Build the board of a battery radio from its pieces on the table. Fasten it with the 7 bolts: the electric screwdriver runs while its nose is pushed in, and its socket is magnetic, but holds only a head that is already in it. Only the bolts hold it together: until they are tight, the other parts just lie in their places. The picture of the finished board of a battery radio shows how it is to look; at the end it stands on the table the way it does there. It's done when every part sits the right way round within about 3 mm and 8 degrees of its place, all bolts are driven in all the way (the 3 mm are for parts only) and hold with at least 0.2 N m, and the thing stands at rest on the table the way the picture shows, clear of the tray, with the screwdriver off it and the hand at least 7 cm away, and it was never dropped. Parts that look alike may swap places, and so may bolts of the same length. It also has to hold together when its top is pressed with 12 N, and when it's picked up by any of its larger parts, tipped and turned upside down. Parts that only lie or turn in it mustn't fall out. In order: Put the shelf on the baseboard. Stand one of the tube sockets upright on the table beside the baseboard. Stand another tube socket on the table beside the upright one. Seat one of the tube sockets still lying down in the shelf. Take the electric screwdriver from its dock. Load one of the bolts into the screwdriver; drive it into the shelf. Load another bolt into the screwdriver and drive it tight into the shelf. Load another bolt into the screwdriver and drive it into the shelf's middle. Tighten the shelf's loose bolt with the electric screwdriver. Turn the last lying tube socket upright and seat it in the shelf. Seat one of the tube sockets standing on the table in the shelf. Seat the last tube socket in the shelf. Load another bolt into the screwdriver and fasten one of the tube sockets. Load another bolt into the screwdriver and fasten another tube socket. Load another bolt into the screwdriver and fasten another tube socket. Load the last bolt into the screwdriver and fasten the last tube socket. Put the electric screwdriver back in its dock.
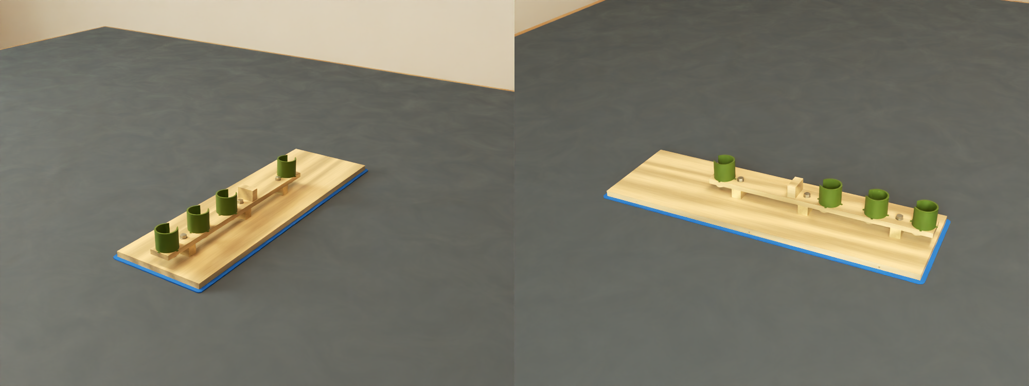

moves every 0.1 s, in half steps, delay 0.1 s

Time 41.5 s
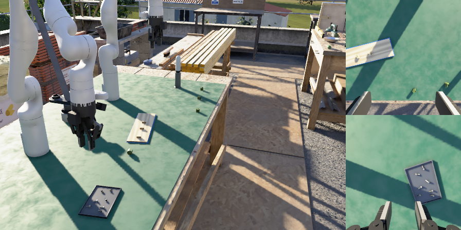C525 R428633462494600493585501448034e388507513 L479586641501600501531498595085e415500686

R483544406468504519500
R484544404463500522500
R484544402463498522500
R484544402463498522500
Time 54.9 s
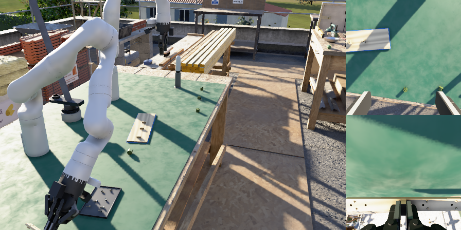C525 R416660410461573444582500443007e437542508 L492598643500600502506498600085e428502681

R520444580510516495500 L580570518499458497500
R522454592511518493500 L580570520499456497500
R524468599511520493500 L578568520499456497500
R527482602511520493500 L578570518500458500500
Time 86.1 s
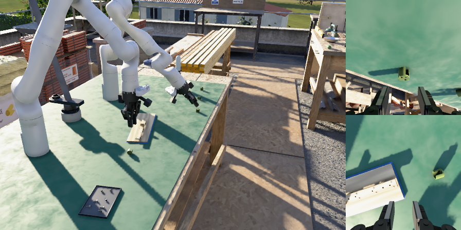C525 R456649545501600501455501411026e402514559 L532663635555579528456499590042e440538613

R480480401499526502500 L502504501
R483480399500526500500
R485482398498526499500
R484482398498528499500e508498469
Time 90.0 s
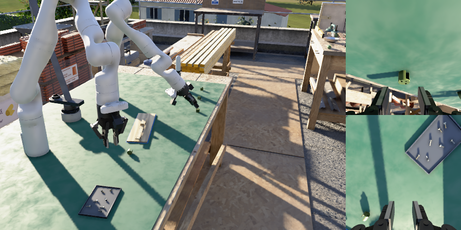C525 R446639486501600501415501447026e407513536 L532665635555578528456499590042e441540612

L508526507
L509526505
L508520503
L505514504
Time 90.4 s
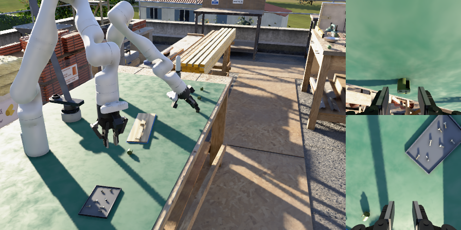C525 R446639486501600501415501447026e407513536 L534670636555578528456499590042e443545609

L504510501
L503508503
hold
hold
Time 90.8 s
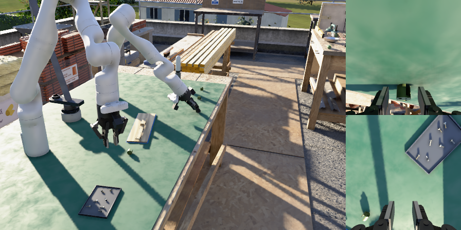C525 R446639486501600501415501447026e407513536 L535672637555578528456499590042e444546609

hold
L498500499498500499460
L499500497498500499460
L500500500500500500460
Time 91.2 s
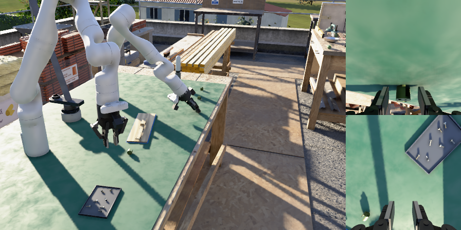C525 R446639486501600501415501447026e407513536 L535672637556578528456500590041e444546609

hold
L500500500500500500479
hold
hold
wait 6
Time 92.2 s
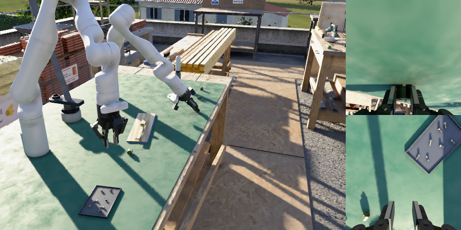C525 R446639486501600501415501447026e407513536 L535672637556578528456500590020e444546608

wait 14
L500498500
L500492500499500502500
L500486500498498506500
L499482502494494511500
L501482503490488518500
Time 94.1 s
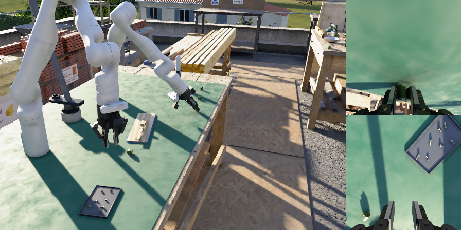C525 R446639486501600501415501447026e407513536 L534670637552581527454499589020e447541614

L501486503485482527500e581444611
L501490504481480532500
L501496504477478537500
L501498503473476537500
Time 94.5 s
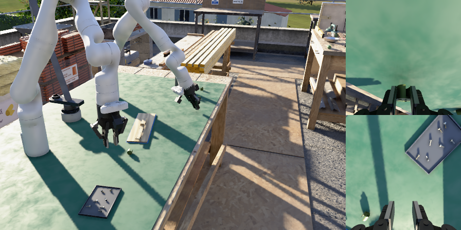C525 R446639486501600501415501447026e407513536 L535668638531592523442499582020e464532637

L503500503468474540500
L503502503465472541500
L503502505461470540500
L501502503458470537500
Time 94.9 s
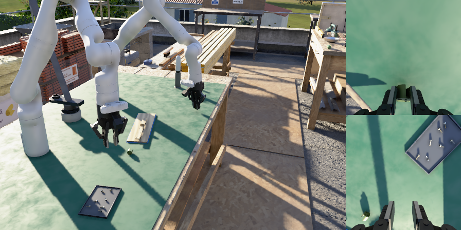C525 R446639486501600501415501447026e407513536 L535668638501600503427498569020e481534662

L505500504457472534500
L503502503455472534500
L503502503454470531500
L503500503453470528500
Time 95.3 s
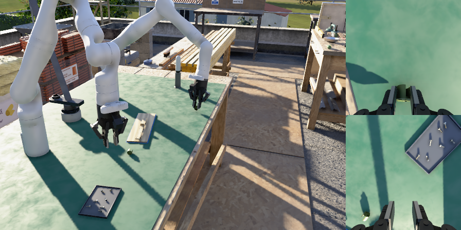C525 R446639486501600501415501447026e407513536 L536667639481594471415499552020e493543685

L505500504451470526500
L505500504450470523500
L506504502451474520500
L506506502458476513500e514566591
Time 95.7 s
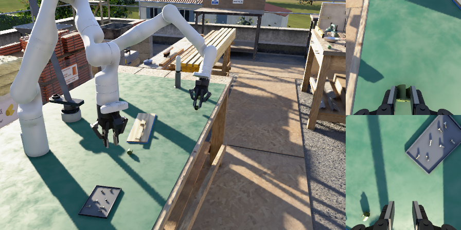C525 R446639486501600501415501447026e407513536 L537667640476575438406499535020e499556709

L504510499470482509500
L503512499479488506500
L500514500488494504500
L501512503
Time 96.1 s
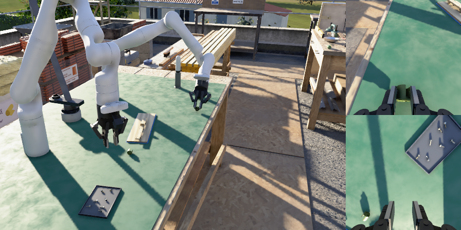C525 R446639486501600501415501447026e407513536 L538669640479562424403499526020e500565719

L502506501
hold
hold
hold
hold
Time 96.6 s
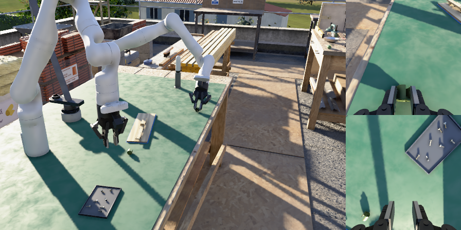C525 R446639486501600501415501447026e407513536 L538670640479562424403499526020e500566719

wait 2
L500500500
L500504500
L500506500
L499508502
L499506502
L499508502
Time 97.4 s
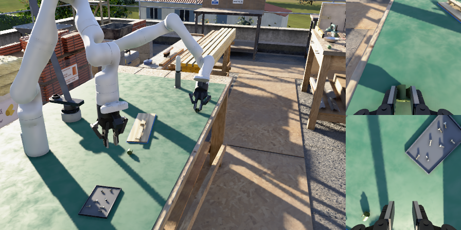C525 R446639486501600501415501447026e407513536 L538671640479561424403499526020e501567719

L500500500
hold
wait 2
L500500500
hold
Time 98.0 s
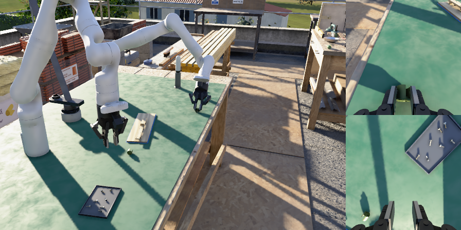C525 R446639486501600501415501447026e407513536 L538671640479562424403499526020e501566719

hold
hold
L499500502500500500516
hold
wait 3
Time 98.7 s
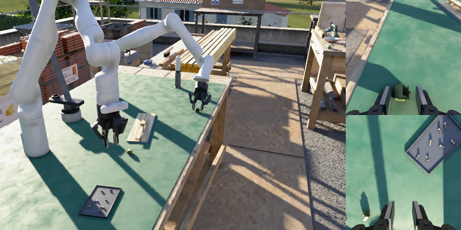C525 R446639486501600501415501447026e407513536 L538671641479562424403499526036e501566719

hold
hold
hold
hold
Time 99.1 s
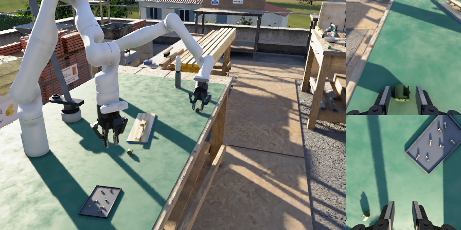C525 R446639486501600501415501447026e407513536 L538671641479562424403499526036e501566719

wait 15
L501496503
L503490505
L504480508504500499500
L503474509509500497505
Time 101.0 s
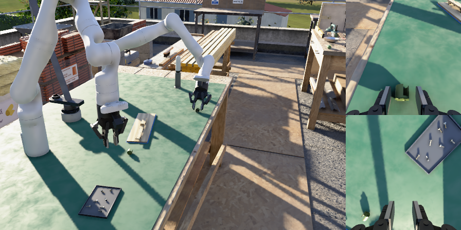C525 R446639486501600501415501447026e407513536 L538670641479562424403499526036e500564719

L501474504519500494500
L499480502532500492500
L497486495546500490500
L497494489555500487500
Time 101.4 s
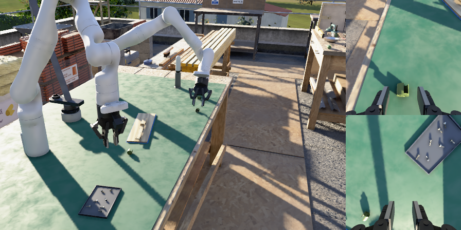C525 R446639486501600501415501447026e407513536 L538665642482575436403499525041e495549707

L496498486558500485500
L496498486558500485500
L497500489558500485500
L497500484556502485500
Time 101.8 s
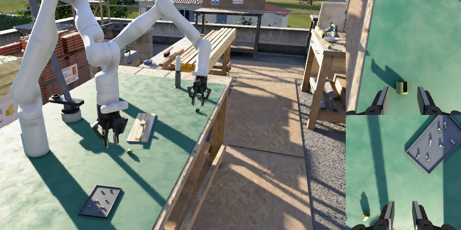C525 R446639486501600501415501447026e406513536 L537665639491595471403498524041e486536678

L497500484556502485500
L496498486556500485500
L496498486556500485504
L496498486559500486500e445546343
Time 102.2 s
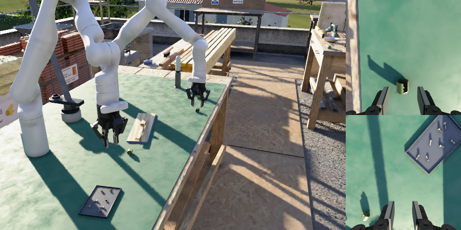C525 R446639486501600501415501447026e406513536 L536664636501600509403499524041e476536648

L496498486562500485500
L497496484558502485500
L497496491551500485497
L498498493539500490500
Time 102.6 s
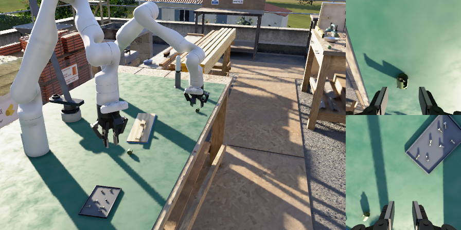C525 R446639486501600501415501447026e406513536 L536664633510588547403499524045e467549621

L498500493525500494500
L500500500514500496500
hold
hold
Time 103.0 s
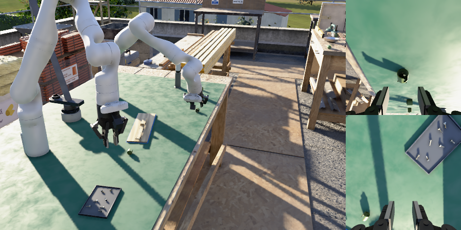C525 R446639486501600501415501447026e407513536 L535663632514579560403500524042e464556614

hold
hold
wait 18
L500502500
L501506503
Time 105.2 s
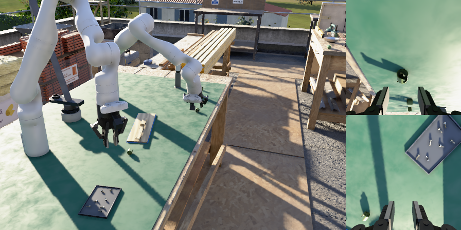C525 R446639486501600501415501447026e407513536 L535664632514579560403500524042e465556614

L503510505
L504516508
L504522508
L503526509
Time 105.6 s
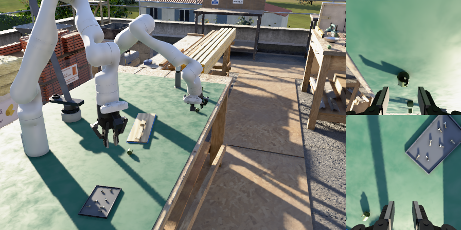C525 R446639486501600501415501447026e407513536 L536667634514579560403500524042e466557614

L503526509502502501500
L503520509
L502514507500500500500
L503508505
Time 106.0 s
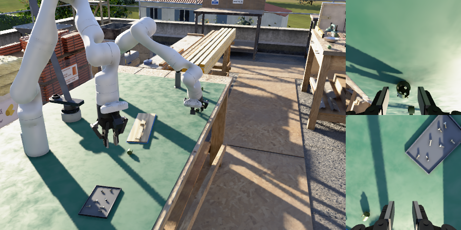C525 R446639486501600501415501447026e407513536 L537671635514578561403499524042e467560614

L501506503
hold
hold
L500500500500500500460
L500500500500500500460
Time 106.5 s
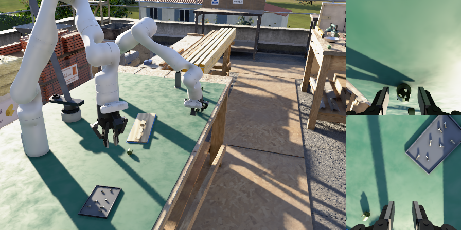C525 R446639486501600501415501447026e407513536 L537672636514578561403499524042e468560614

L500500500500500500460
L501500498500500500462
hold
hold
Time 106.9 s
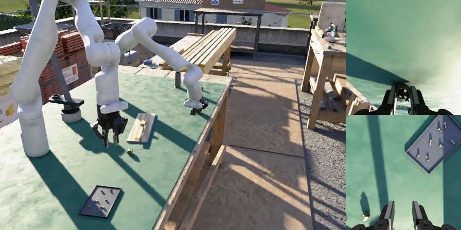C525 R446639486501600501415501447026e407513536 L537672636514578561403499524019e468561614

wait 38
L500498500
L498492499
L497482497496502501500
L492468487489504503500
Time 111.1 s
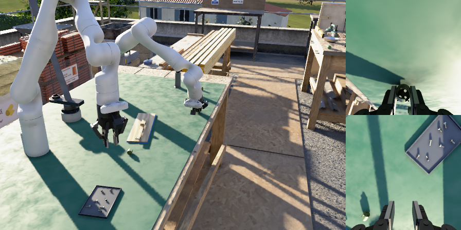C525 R446639486501600501415501447026e407513536 L537670635514579560403499524019e467559614

L483456475479506506500
L470446463467510510500
L460442451455512515500
L453444440448514518500e487398601
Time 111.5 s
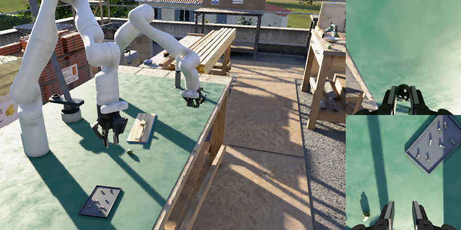C525 R446639486501600501415501447026e407513536 L531660628512591540405499531019e464540627

L445454431444514521500
L441470425446516524500
L437480422445516526500
L432490418444516528500
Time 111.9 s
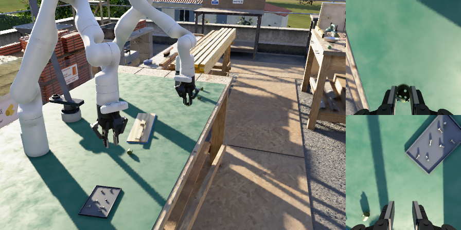C525 R446639486501600501415501447026e407513536 L518652612499600502410498543019e464526647

L430498418444516530500
L432508418445516532500
L437522424447516533500
L441540430448516535500e601576563
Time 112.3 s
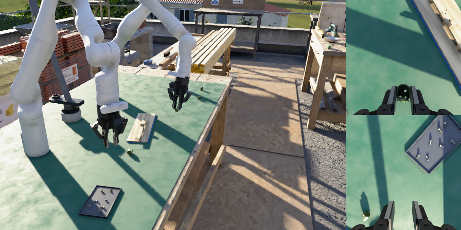C525 R446639486501600501415501447026e407513536 L504653596477591466416499554019e477530663

L443552437450514536500
L453560446455512534500
L464558456461510527500
L474550470472508520500
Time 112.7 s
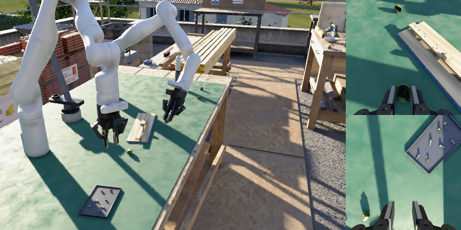C525 R446639486501600501415501447026e407513536 L494665584454569445422498563019e497552672

L485536482483504513500
L494522492
L499514497
hold
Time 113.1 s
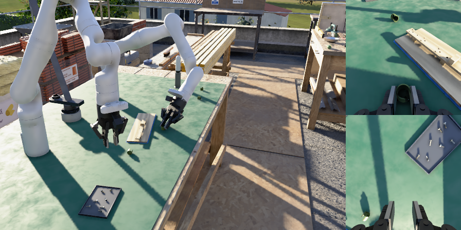C525 R446639486501600501415501447026e407513536 L492670582449562441424499564019e503562674

hold
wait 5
L498504499
L498506499
L497508501
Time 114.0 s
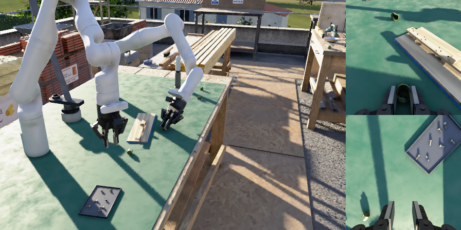C525 R446639486501600501415501447026e407513536 L492671582449562441424499564019e503563674

L498506499
L500506500
L500506500
L502508501
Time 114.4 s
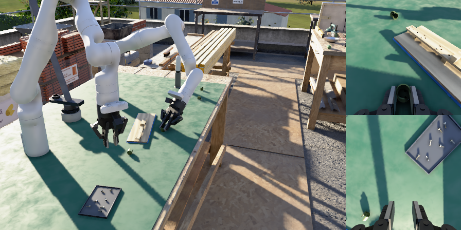C525 R446639486501600501415501447026e407513536 L492672582449562441424499564019e504563674

L500500500
hold
hold
hold
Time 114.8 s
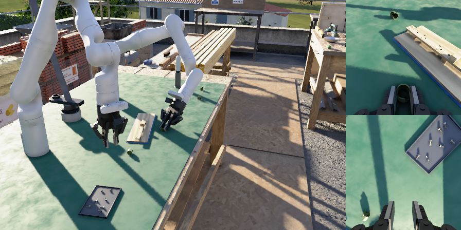C525 R446639486501600501415501447026e407513536 L492672582449562441424499564019e503563674

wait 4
L500500500500500500517
hold
hold
hold
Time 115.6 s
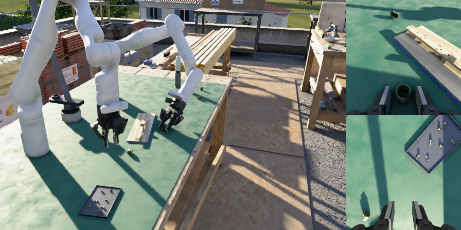C525 R446639486501600501415501447026e407513536 L492672582449562441424499564036e503563674

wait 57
L502498501
L503492503
L508482509500498500500
L511470516503496499500
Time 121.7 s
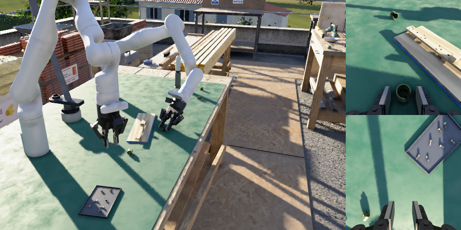C525 R446639486501600501415501447026e407513536 L492671582449562441423499564037e503562675

L516458527506488496500
L523446537511480491500
L534438549519470487504
L538432557526460485500
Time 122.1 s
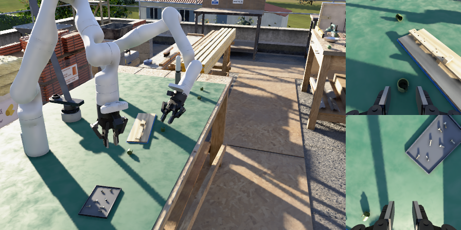C525 R446639486501600501415501447026e407513536 L496661589459568439417499555037e494545680

L542440569532454485500
L546454578534454488500
L547470581533454490500
L549486582532456494500
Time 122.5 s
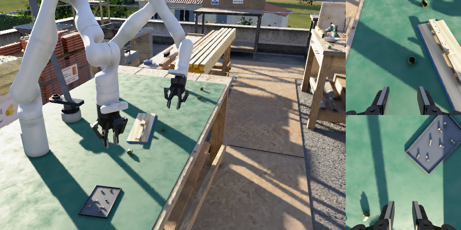C525 R446639486501600501415501447026e407513536 L506650604485584448403498525041e473523680

L546494577531460496500
L546504578532460498500
L544506578532460500500e465486442
L543506580530462504500
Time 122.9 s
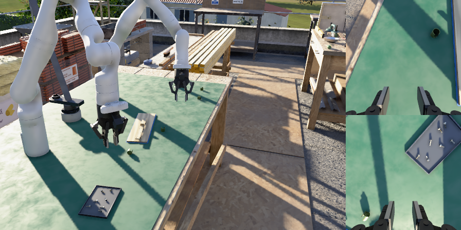C525 R446639486501600501415501447026e407513536 L516649621501594465400498493041e463517671

L542502577530462506500
L544502578531462508500
L546504583532460511500
L551504589534456513504
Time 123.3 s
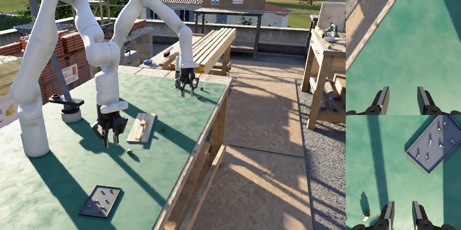C525 R446639486501600501415501447026e406513536 L525649638503599486407498464041e463519662

L552506591532454517500
L549508592531454521500
L548508590530456523500
L544510582526458523497e589582506
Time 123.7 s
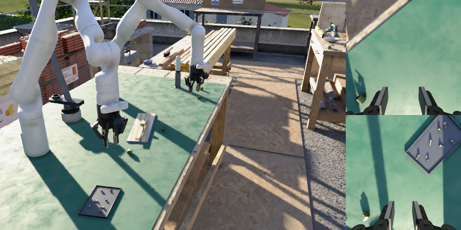C525 R446639486501600501415501447026e406513536 L536649658492599507424498435045e475531655

L539516574522460524500e594584535
L535520571520462523500
L532526563515466524500e588602540
L527534558511470523500
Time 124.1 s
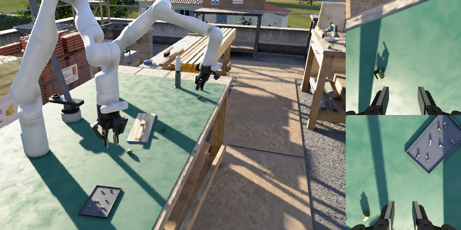C525 R446639486501600501415501447026e406513536 L544652673473595516447499415042e493549662

L521540556510472520500
L512542540509478518500
L506540532506484513500
L501534517502492507500
